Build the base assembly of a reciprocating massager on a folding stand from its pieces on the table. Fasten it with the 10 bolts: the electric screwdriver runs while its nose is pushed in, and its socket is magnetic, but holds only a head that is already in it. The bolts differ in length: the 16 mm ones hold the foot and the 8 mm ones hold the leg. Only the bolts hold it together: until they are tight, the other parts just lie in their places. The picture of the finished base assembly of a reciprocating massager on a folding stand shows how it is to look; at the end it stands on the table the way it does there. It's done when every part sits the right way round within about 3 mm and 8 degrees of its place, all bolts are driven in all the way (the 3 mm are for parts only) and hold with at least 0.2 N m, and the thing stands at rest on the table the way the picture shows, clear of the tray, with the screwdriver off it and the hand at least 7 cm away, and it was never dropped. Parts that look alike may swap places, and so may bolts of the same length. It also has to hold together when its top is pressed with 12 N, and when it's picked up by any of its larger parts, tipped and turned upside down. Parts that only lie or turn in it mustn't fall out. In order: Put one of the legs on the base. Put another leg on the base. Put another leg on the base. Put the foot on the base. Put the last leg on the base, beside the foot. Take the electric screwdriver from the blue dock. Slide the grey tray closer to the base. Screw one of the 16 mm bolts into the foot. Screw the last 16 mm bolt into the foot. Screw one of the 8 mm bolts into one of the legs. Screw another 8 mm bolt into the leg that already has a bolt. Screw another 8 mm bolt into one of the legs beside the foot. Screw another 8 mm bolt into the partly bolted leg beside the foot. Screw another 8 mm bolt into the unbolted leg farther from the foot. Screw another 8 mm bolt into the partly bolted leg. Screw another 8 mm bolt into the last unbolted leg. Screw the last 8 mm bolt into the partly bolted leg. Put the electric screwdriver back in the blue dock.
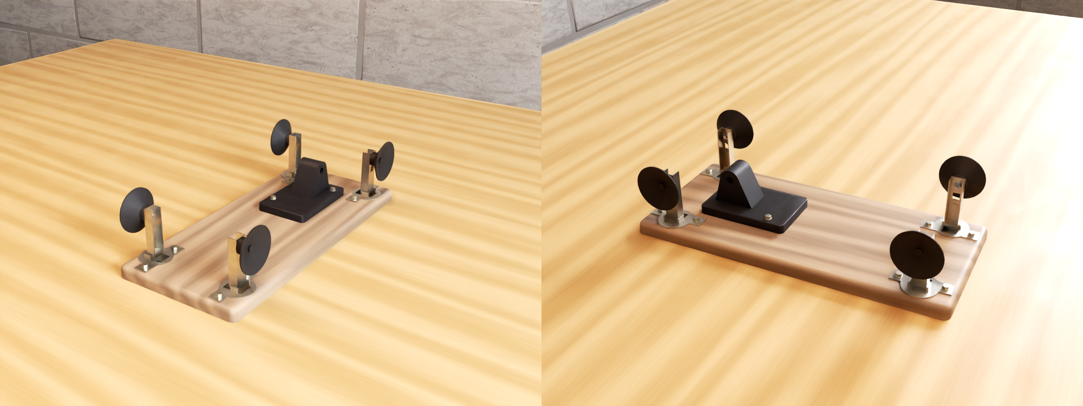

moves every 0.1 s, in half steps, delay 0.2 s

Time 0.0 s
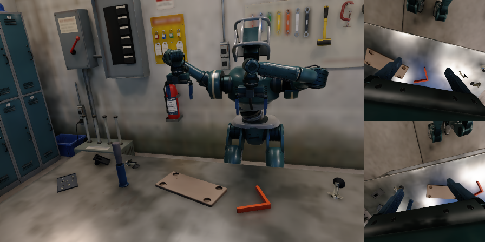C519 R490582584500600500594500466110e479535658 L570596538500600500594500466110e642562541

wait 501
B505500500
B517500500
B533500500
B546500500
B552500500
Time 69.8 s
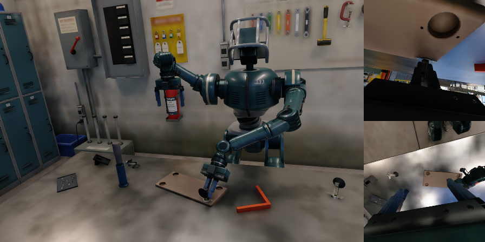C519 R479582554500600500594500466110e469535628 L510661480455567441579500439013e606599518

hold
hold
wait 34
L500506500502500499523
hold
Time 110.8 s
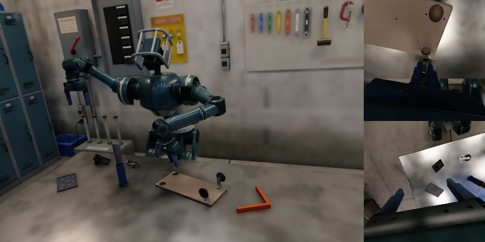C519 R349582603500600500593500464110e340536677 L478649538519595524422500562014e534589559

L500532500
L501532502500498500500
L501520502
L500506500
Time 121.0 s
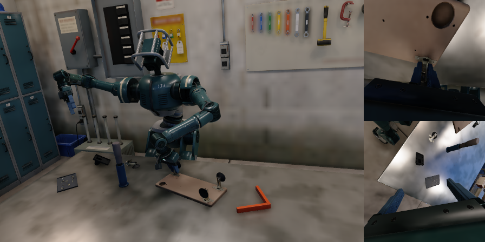C519 R339593605535584458539447425110e330569699 L477661538525591533419501559014e526595557

R547530448495514461500e484580466
R541552456509512471500e488566460
R530574468521512482500e491546460 Le503504500
R524586476528512489500e493536461
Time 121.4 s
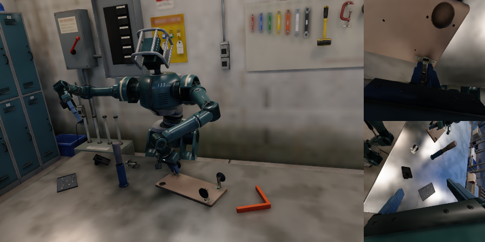C519 R347599596550572451516437424110e327583695 L477661538525591533419501559014e526594557

R527586479532510494500e493532458
R532582482530508498500e496522456
R535578485528506502500e496518456
R536574487528504505500e497512454
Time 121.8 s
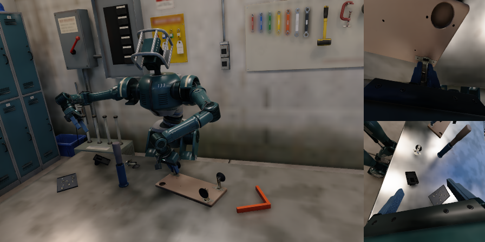C519 R354617591552577463505454411110e326592685 L477661538525591533419501559014e526595557

R535566488527504506500e499510453
R533562492524504509500e499504456
R527556495522504513500e500502457
R523548496520502514500e501500459
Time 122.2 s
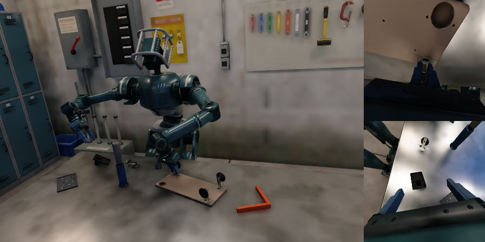C519 R362633588548585478503473404110e325595675 L477661538525591533419501559014e526595557

R520544498518502514500e503496460
R516540500515502514500e501494465
R513534499513502515500
R508528501512502514500e503492470
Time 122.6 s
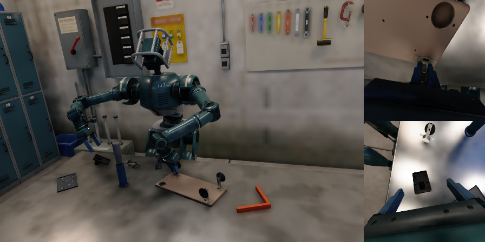C519 R367643587539592490503488401110e325595666 L477661538525591533419501559014e526595557

R504522502508500512500
R501518502506500510500e503490482
R501516502507500508500
R500510500504500507500
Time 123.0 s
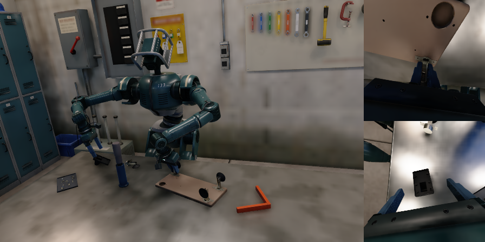C519 R368649587529596497503496400110e326593660 L477661538525591533419501559014e526595557

R501506502e499494493
hold
hold
hold
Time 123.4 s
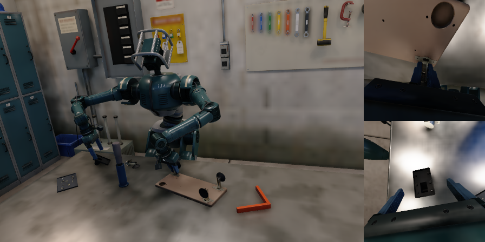C519 R368652587525597500503499400110e326592657 L477661538525591533419501559014e526595557

hold
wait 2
R500502500500502500468 L500500500500500500522
R500508500
R503514500
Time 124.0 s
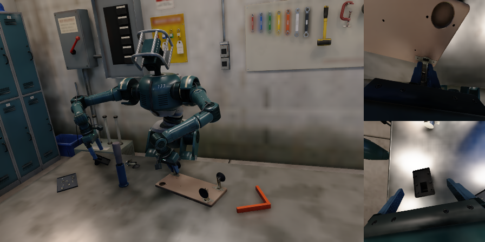C519 R368651587525597500503499400110e326592657 L477661538525591533419501559014e527595557

R503512500
hold
L499494498
L496486495
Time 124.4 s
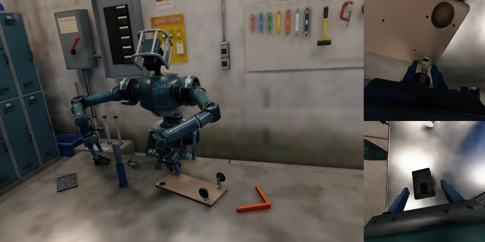C519 R369654587525597500502499400078e326593657 L477661538525591533419501559036e527595557

L492470491
L488452486498500501504
L488436486494500505500
L491426489489500509500e517458501
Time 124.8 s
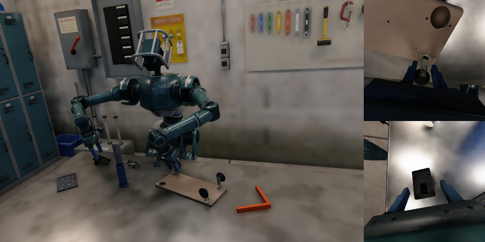C519 R369654587525597500502499400078e326593657 L476656536525591533419501559036e526594557

R500500500e502500499 L493416495481500514500
L495412504473500521500
L502418520470500524500
L505426533472500522500
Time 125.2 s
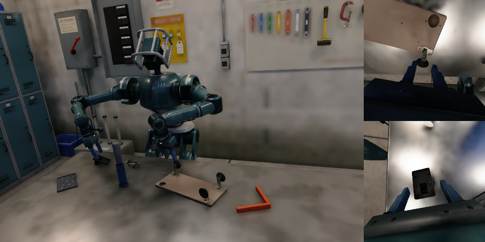C519 R369654587525597500502499400078e326592657 L474639535517596521419501559040e530586557

L505452536478500517500
L504478529486500512500
L503494519492500507500
hold
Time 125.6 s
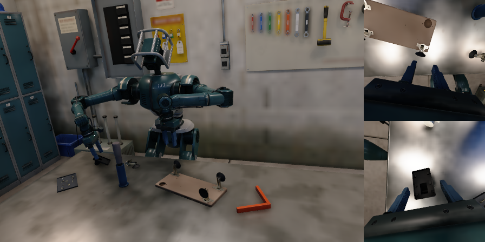C519 R369654587525597499502499400078e326593657 L475626541502600502419501559040e544580563

hold
hold
hold
hold
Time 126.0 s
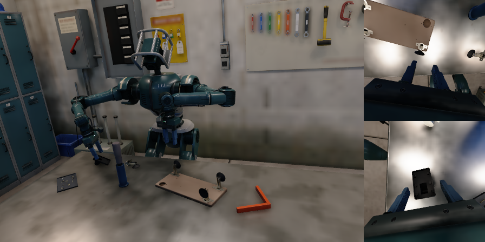C519 R369654587525597499502499400078e326593657 L475625543500600499419500559040e547580564

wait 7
R500502500
R504508502501500502500
R508518503
R512530505501500502500
R514536507
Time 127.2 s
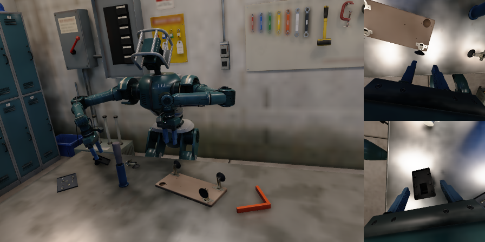C519 R369654587525597500502499400078e326593657 L475625543500600500419500559040e547580564

R510534505
R507528502
R503518500
R502508499
